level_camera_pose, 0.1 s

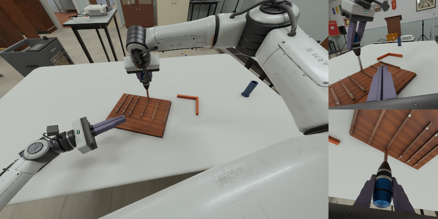R -97 334 485, -8 84 53, -99 0 -16, 37. L -180 387 271, 81 13 57, 58 0 -82, 2. Base. Head -20 50. Camera 492, 0 77 64, 100 0 0
R476584371492584553401500484037 L455597318581513557558500418002 B500500500 E500500

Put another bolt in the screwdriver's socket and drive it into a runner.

R476585371492584553401500484027 L455597318581513557558500418000
